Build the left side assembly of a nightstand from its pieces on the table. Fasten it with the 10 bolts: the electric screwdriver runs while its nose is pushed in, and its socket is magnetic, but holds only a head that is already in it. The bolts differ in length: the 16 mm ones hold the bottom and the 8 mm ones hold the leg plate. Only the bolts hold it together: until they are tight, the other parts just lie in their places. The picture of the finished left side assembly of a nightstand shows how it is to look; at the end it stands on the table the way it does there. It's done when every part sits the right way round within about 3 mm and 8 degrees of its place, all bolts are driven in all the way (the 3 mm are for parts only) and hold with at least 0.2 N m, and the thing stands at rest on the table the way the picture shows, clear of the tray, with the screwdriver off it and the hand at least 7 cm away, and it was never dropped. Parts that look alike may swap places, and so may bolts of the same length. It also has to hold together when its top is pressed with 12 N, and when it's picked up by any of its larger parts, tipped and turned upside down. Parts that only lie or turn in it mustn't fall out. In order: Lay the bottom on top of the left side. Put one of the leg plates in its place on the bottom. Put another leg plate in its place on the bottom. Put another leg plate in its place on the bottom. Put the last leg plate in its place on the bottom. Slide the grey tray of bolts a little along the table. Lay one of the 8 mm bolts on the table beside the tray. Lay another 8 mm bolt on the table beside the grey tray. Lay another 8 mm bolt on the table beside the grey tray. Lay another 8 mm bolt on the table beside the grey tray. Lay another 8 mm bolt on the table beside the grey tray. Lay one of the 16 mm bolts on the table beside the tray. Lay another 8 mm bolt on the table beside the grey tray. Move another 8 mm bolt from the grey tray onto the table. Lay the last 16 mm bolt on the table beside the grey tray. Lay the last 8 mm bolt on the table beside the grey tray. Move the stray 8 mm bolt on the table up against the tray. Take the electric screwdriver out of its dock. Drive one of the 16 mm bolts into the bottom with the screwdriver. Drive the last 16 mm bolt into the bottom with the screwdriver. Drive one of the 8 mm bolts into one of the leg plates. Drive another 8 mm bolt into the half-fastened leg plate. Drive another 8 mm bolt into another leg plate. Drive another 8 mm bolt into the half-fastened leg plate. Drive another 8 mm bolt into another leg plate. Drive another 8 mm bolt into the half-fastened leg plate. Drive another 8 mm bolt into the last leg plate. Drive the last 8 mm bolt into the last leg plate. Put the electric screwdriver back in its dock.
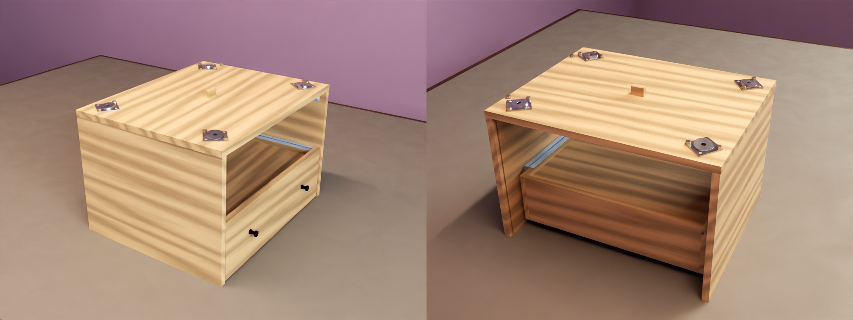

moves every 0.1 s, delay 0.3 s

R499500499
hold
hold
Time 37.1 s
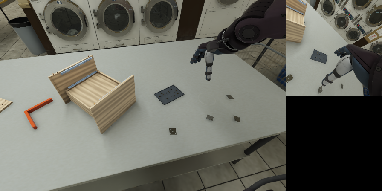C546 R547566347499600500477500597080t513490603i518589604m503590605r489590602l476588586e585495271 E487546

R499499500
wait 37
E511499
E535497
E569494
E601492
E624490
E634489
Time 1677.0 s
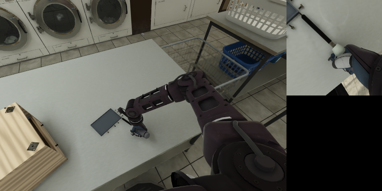C551 R487667317469572439561565546000t530553586i516530560m504528560r493525555l482524555e541579325 E474551

hold
R498498499498502502500
R497497499494503505500i502509485
R496497499492504507500m500508488
R496496499493504508500
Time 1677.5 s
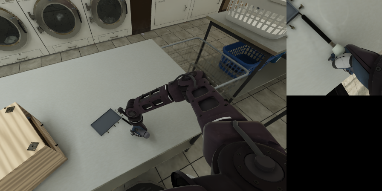C551 R487667317469572439561565546000t530553586i516530560m505528560r493525555l482524555e541579325 E474551

R497497499495503505500
Rm499508488
R499498500
hold
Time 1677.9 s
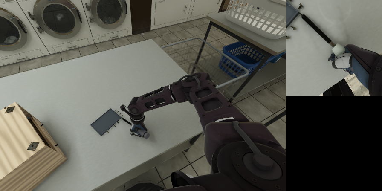C551 R486666316459563434557574536000t530553586i517530560m505528560r493525555l482524555e544580324 E474551

R499497500
hold
R500498500
R501500498
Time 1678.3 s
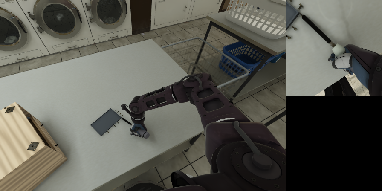C551 R485665316457561433556576534000t530553586i517530560m504528560r493525555l482524555e545580324 E474551

R503499496i501509485
R505498494
R504498495
hold
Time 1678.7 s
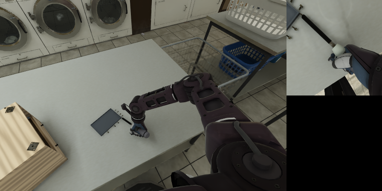C551 R485665316457561434556576534000t530553586i517530560m504528560r493525555l482524555e545580324 E474551

hold
hold
hold
hold
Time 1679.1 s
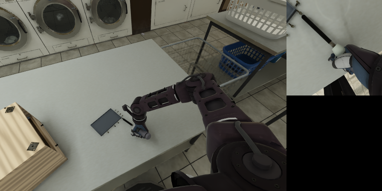C551 R487665315457561433556576534000t530553586i516530560m504528560r493525555l482524555e547580324 E474551

hold
Rm500508488
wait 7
R500498500
R500496500
R500496500
R500497499
hold
hold
Rr498511491
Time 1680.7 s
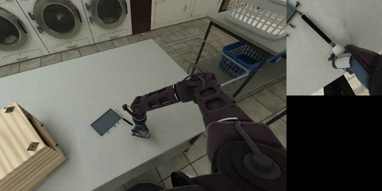C551 R487664315457561433556576534000t530553586i516530560m505528560r493525555l482524555e547579324 E474551

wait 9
Rr499511491
hold
hold
R500501500
R501503500500500500500
R501503500
R500503499
R499502499
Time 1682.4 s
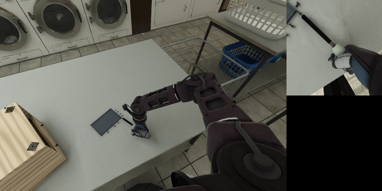C551 R487664315457561433556576534000t530553586i516530560m505528560r492525555l482524555e547579324 E474551

R500502499
R500502499
R500499499
hold
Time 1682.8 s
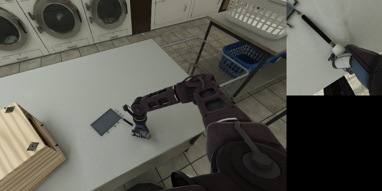C551 R487665315457561433556576533000t530553586i516530560m505528560r492525555l482524555e547580323 E474551

hold
Rl499509484
hold
hold
